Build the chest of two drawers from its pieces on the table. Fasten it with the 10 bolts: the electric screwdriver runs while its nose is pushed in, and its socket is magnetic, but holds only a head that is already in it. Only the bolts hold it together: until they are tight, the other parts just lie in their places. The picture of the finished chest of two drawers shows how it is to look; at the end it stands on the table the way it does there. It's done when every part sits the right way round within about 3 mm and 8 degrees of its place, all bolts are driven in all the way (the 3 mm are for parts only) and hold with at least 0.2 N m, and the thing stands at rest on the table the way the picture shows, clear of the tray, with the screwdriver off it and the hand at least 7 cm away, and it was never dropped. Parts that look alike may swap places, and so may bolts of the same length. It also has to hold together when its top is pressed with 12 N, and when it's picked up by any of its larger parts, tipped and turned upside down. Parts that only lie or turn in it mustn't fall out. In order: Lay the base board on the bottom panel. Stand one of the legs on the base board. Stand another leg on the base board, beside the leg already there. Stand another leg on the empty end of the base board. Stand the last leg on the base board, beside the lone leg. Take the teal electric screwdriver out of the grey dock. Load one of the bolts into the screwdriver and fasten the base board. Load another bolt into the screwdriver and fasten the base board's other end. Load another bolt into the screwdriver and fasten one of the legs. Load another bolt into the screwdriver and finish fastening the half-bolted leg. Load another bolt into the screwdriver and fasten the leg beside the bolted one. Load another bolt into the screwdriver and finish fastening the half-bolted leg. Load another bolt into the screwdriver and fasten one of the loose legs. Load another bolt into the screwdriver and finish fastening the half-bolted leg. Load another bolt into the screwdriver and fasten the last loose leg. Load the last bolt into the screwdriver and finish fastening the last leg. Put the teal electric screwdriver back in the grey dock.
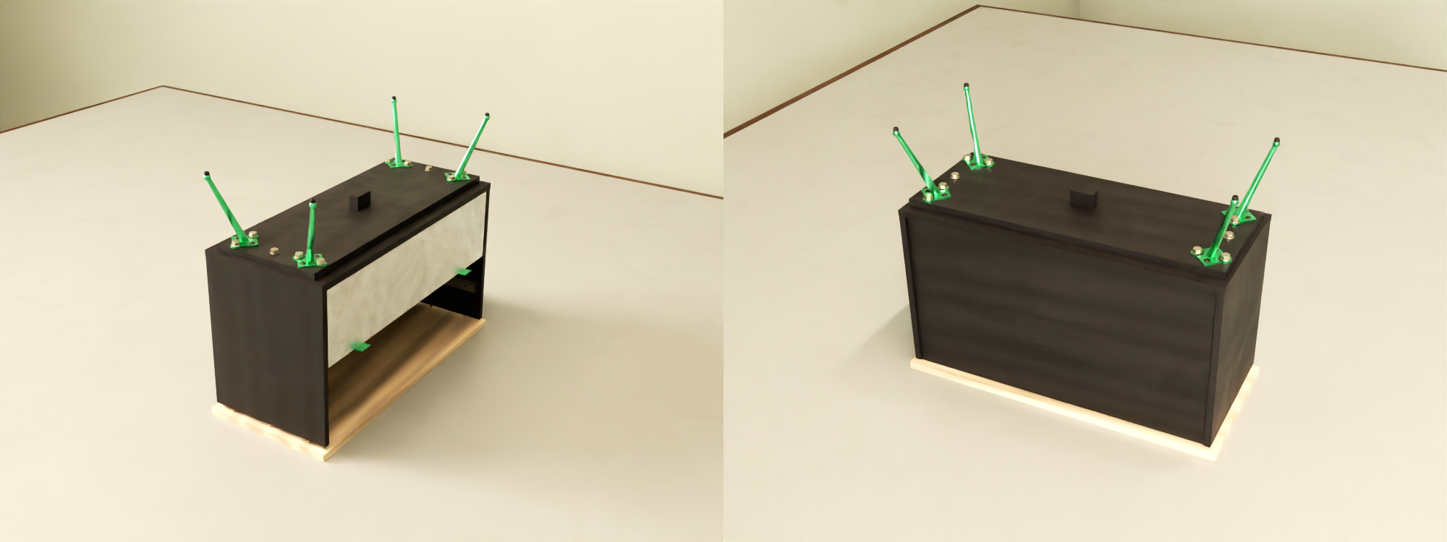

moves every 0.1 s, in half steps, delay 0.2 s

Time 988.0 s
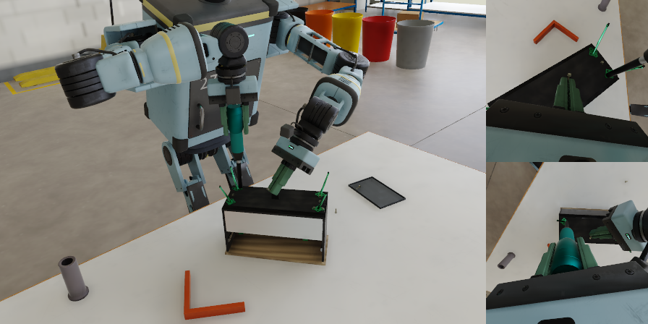C529 R489606472500600497600500503037e416562450 L508641457443574465448500586002e572596546

R500510502
hold
R498508500
R498508500
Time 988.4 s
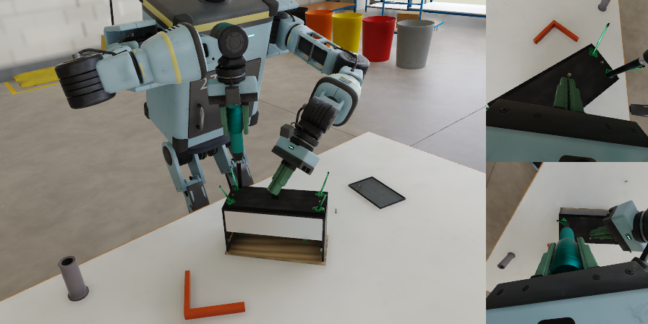C529 R489607472500600496600500503037e416562450 L508641457443574465448500586002e572596546

hold
hold
hold
hold
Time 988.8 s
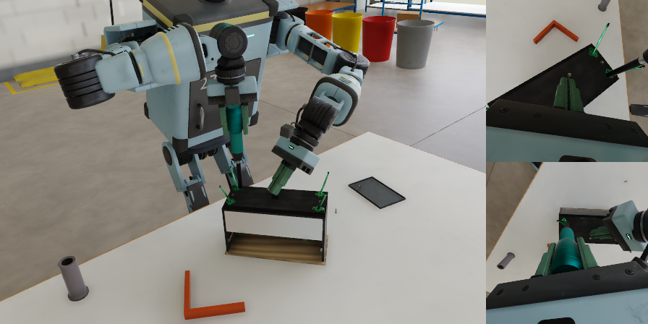C529 R489607472500600496600500503037e416562450 L508641457443574465448500586002e572596546

R500508500
hold
R500510500
hold
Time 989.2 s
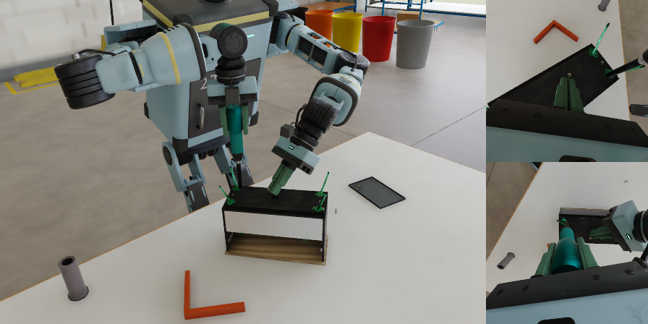C529 R489607472500600496600500503037e416562450 L508641457443574465448500586002e572596546

hold
hold
hold
hold
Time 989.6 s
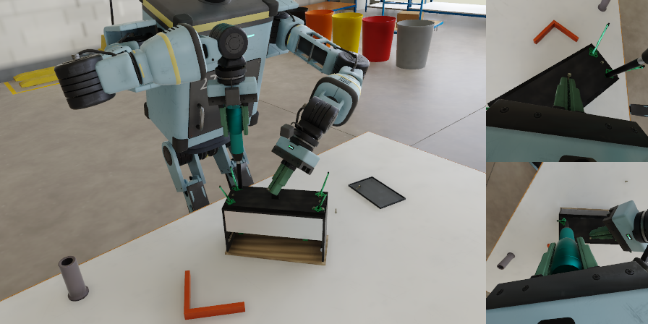C529 R489607472500600496600500503037e416562450 L508641457443574465448500586002e572596546

hold
R500508500
hold
R500510500
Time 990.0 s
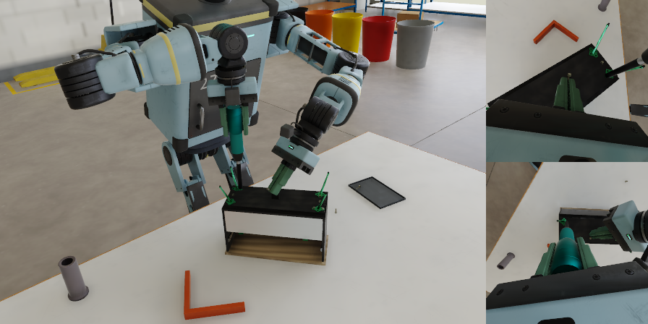C529 R489607472500600496600500503037e416562450 L508641457443574465448500586002e572596546

hold
hold
hold
R500510500
